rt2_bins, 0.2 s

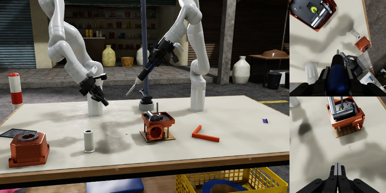R 384 -273 174, -3 61 -79, 98 -14 -15, 0. L 397 -49 343, 1 -63 -78, 77 -50 41, 32. Camera 1592 -265 513, -96 15 -25, 16 99 0

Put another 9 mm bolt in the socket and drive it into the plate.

0 123 105 123 116 140 118 255 127 128 127 128 128 128 254
